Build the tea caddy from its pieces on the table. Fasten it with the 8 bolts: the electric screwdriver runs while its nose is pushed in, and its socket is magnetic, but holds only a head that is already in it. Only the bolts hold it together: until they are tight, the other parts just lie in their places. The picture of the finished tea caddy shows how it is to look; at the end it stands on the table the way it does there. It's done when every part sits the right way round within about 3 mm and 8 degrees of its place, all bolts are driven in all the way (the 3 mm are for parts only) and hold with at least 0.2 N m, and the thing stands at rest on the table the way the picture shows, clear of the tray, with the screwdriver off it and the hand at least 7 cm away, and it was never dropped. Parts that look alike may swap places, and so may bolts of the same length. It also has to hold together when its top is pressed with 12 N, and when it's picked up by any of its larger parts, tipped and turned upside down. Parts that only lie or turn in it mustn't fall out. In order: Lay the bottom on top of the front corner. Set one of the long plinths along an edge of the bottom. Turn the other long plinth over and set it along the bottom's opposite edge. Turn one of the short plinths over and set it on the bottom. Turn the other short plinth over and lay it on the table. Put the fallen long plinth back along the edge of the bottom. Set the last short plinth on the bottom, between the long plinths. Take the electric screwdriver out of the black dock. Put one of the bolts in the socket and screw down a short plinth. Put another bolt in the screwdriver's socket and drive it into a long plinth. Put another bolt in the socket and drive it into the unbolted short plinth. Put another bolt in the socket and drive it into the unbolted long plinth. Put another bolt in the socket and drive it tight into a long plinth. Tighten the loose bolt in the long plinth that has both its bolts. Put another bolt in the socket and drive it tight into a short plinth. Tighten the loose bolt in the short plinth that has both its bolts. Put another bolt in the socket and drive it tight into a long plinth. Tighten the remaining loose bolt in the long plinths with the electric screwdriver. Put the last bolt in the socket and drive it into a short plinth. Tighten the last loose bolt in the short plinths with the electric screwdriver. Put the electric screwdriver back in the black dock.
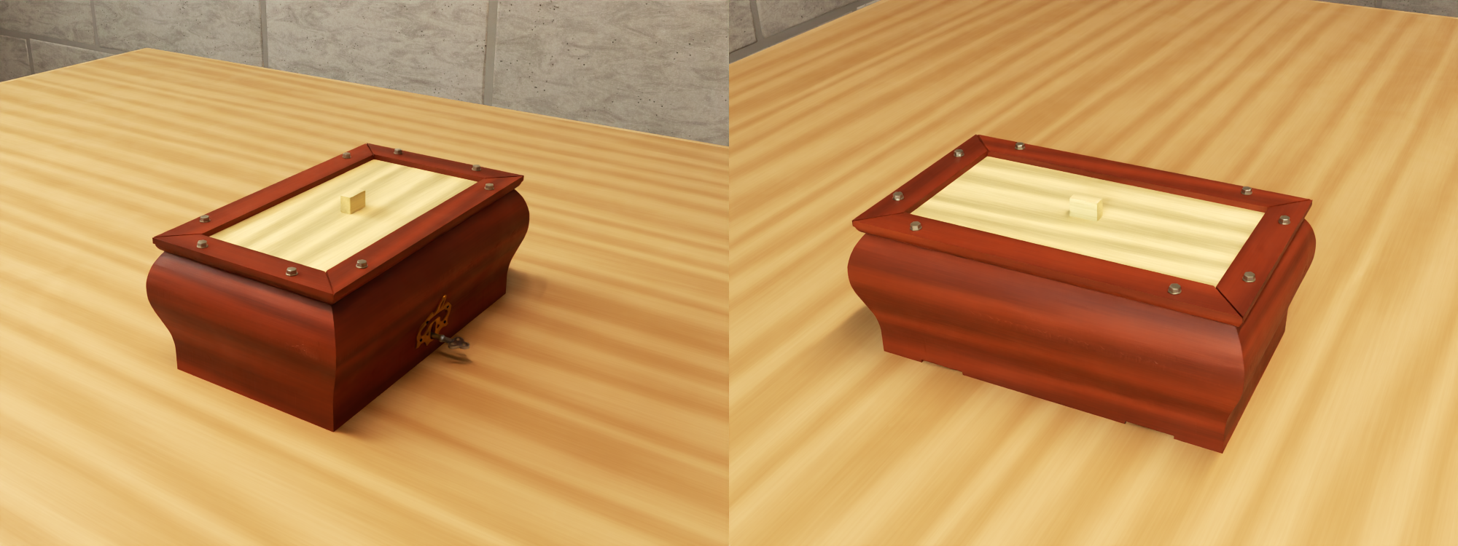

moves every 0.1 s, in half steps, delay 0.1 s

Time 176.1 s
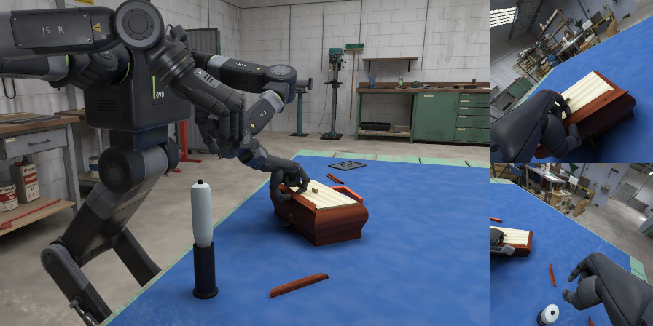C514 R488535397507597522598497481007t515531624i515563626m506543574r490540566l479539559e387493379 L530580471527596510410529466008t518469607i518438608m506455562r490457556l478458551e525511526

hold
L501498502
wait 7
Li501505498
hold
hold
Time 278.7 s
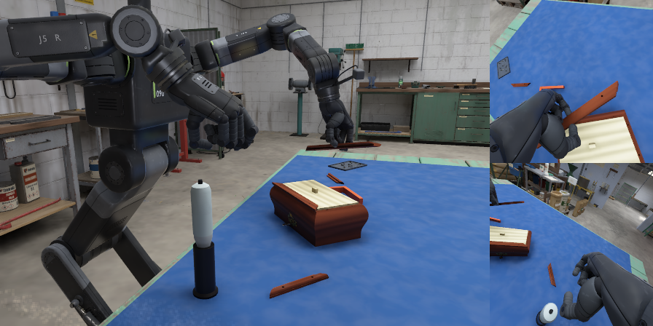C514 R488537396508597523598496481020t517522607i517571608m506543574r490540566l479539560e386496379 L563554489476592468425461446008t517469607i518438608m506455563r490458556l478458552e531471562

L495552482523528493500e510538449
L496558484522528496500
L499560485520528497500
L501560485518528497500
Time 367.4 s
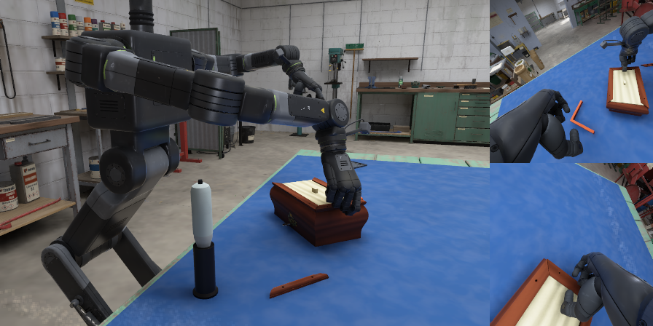C514 R552583454485596522537526411016t517525606i517569608m506543574r490541563l478540558e485515421 L549531552488597480415500552021t517478606i517428607m506456574r490460566l479461560e485496636

R497484499r500500502
R494474500
R485462501r500500502
R479452502
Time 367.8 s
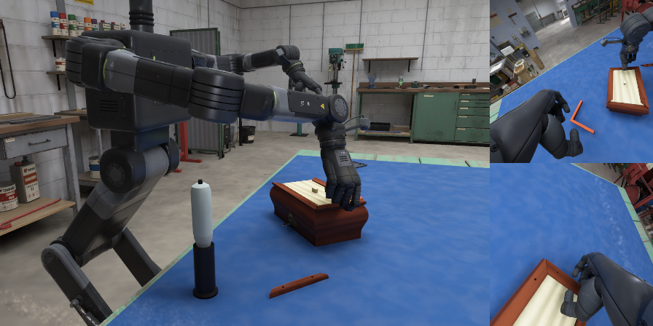C514 R551579454485596522537526411016t517525606i517569608m506543574r490541565l479540559e485513420 L549531552488597480415500552021t517478606i517428607m506456574r490460566l479461560e485496636

R477452502
R482464503
R489476500
hold
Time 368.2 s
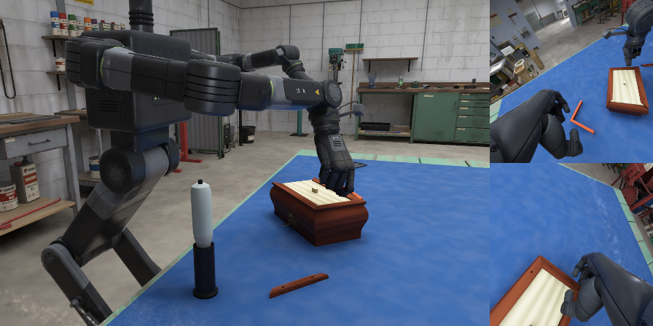C514 R548571455486596522537526411016t517525606i517569608m506543574r490541566l479540559e484510416 L549531552488597480415500552021t517478606i517428607m506456574r490460566l479461560e485496636

R497496499
hold
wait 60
Rt500499500i500501500
R496490500499492496500t500498500i500502500
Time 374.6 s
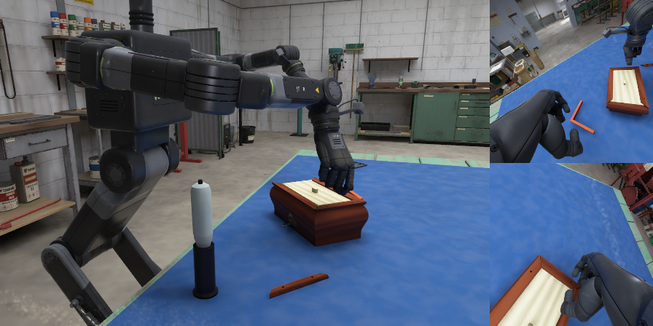C514 R547571455485596522537526411016t517525606i517569608m506543574r490541566l479540559e484509416 L549531552488597480415500552021t517478606i517428607m506456574r490460566l479461560e485496636

R496480501493482494500t500498500
R494466500487466488500e494470483
R493452503483452483500
R490444502479442480500
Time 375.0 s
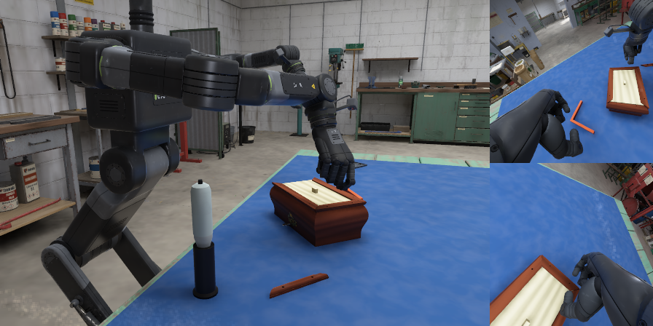C514 R547567455488598514553518417019t517523606i517571608m506543574r490541566l479540559e482504413 L549531552488597480415500552021t517478606i517428607m506456574r490460566l479461560e485495636

R487442505478440481500
R487444505481438484500
R489448504487436488500e472462461
R490452502495434491500
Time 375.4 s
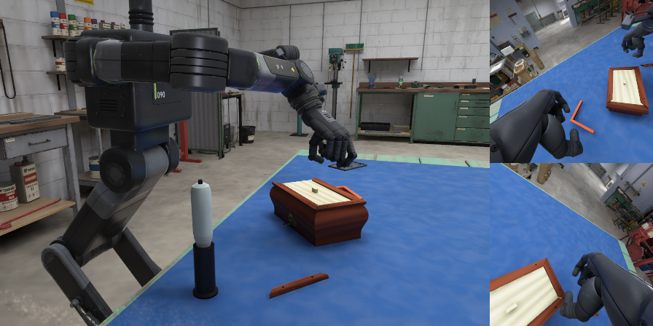C514 R545556454498600497584500446019t517523606i517571608m506543574r490541566l479540559e477497405 L549531552488597480415500552021t517478606i517428607m506456574r490460566l479461560e485496636

R489454500498432494500
R489456500501432497500
R489456500502432499500e460480462
R489458500503432501500
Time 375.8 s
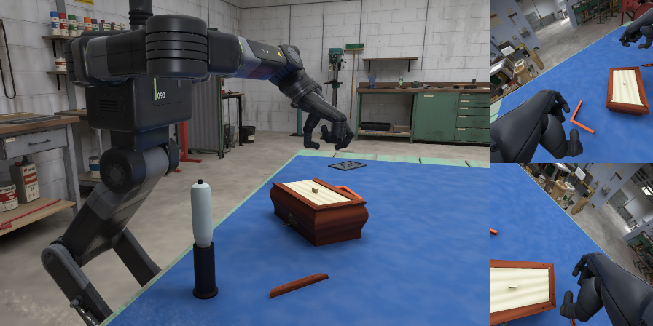C514 R544547454504600495600496491019t517523606i517571608m506543574r490541566l479540559e469493396 L549531552488597480415500552021t517478606i517428607m506456574r490460566l479461560e485496636

R489464498503432501500
R489472498503430501500
R491474499502430499500
R491476499500430500500
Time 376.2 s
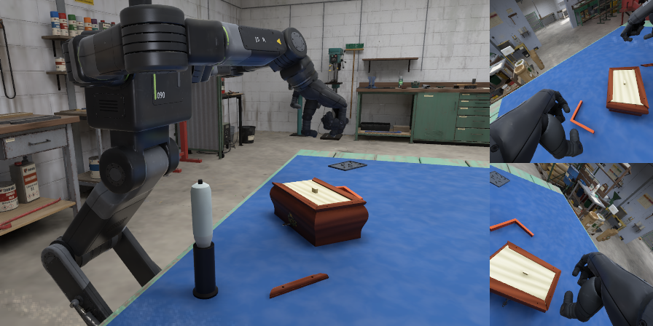C514 R543540453505600498592496538019t517523606i517571608m506543574r490541566l479540559e463492392 L549531552488597480415500552021t517478606i517428607m506456574r490460566l479461560e485496636

R489478500500432500500
R490482502502432499500
R491488504503430501500
R493494503501430502500
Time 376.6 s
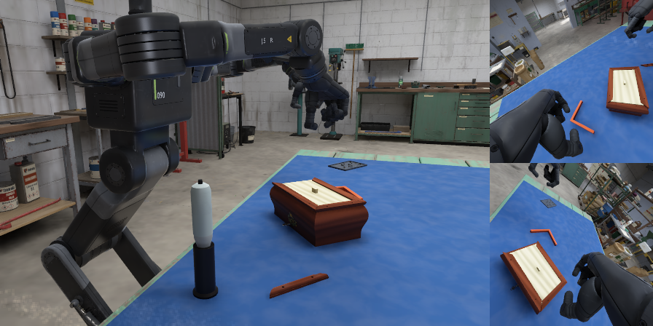C514 R543536454505600501564496577019t517523606i517571608m506543574r490541566l479540559e465496393 L549531552488597480415500552021t517478606i517428607m506456574r490460566l479461560e485496636

R492496501500432500500e532512526
R493496498500442500500
R493496498500458500500
R495496498500476500500
